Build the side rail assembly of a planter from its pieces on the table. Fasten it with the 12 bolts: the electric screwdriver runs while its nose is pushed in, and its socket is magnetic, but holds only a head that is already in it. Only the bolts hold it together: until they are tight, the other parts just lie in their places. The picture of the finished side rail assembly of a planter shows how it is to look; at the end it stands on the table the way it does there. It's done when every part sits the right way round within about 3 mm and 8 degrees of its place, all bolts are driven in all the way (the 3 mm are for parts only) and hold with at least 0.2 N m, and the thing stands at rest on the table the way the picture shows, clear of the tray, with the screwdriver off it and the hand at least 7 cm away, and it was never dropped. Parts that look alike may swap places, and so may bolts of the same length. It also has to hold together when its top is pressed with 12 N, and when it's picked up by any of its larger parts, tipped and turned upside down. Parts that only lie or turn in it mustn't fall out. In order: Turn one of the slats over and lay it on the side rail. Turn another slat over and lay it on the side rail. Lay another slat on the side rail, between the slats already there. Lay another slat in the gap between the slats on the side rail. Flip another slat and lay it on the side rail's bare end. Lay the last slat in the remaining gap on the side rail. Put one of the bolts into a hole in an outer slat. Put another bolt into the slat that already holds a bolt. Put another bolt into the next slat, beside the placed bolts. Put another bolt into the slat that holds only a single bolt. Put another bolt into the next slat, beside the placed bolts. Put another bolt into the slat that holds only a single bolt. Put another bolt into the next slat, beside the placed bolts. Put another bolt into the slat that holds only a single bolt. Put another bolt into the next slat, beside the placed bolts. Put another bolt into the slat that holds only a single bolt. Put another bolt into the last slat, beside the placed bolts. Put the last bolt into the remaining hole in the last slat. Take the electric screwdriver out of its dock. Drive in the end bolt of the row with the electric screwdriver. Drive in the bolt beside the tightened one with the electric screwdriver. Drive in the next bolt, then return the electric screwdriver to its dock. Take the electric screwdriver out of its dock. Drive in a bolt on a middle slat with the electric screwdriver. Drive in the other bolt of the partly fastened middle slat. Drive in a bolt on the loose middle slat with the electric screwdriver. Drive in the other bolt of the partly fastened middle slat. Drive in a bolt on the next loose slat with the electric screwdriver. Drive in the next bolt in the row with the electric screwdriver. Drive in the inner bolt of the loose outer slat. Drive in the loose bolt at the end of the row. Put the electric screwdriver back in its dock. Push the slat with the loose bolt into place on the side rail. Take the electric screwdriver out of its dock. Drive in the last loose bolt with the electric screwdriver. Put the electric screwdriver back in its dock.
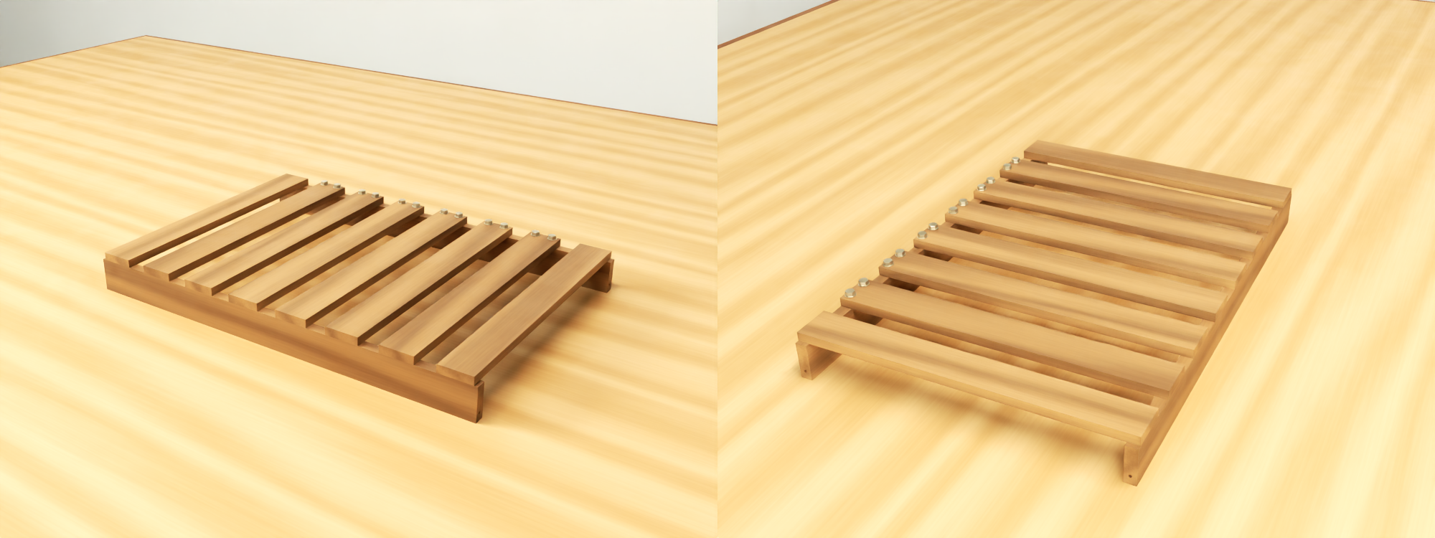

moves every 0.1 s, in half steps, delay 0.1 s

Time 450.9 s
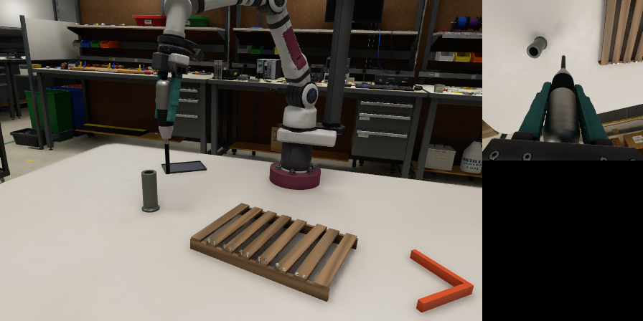C518 R455543456487598487569499427036

R444506552501532501500
R457518539501524501500
R471530524499514501500
R487552513500506500500
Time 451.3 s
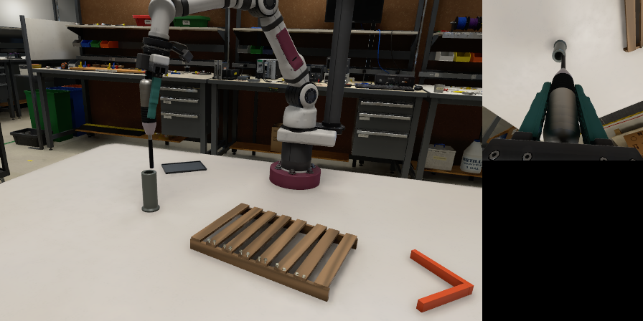C518 R444546466484598490552500415035

R497570506501502501500
R501576501
R503572500
R503560500
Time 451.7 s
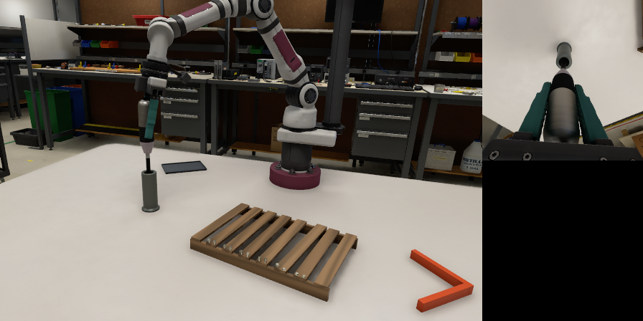C518 R443561467483598490550500414036

R504550501
R503534500
R500520500
R500508500
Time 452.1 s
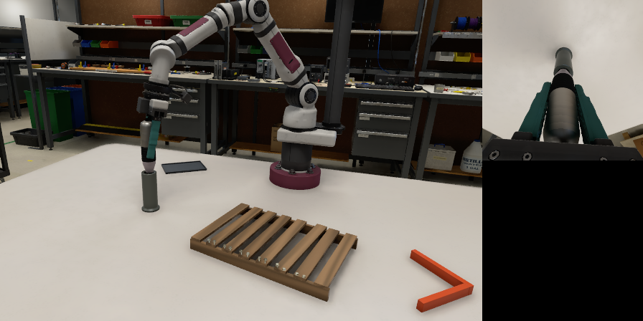C518 R443571467483598490551500414036

R500502500
hold
hold
hold
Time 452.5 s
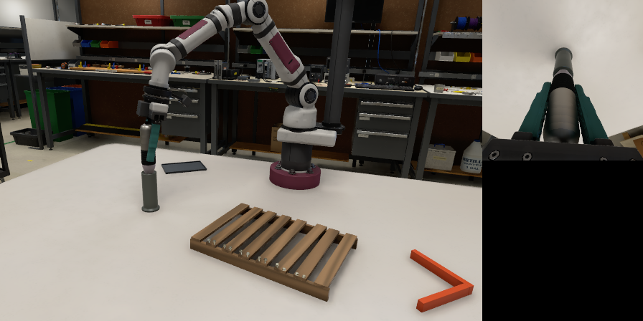C518 R443572467483598490551500414036

hold
hold
R501500501500500500524
hold
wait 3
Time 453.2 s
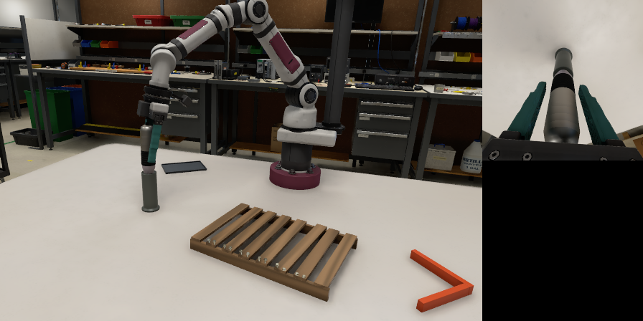C518 R443572468483598490551500414060

hold
R499498499
R499488499
R500476500
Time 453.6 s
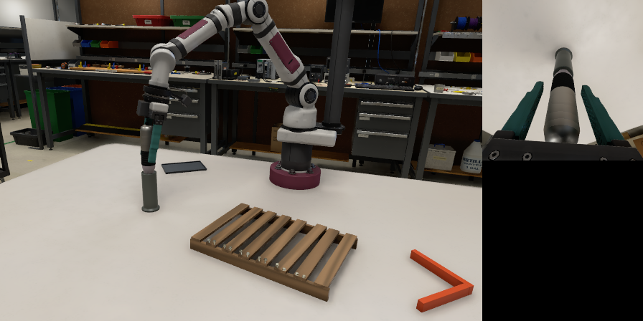C518 R443570467483598490551500414060

R501462499
R499450499
R496438499
R496434499
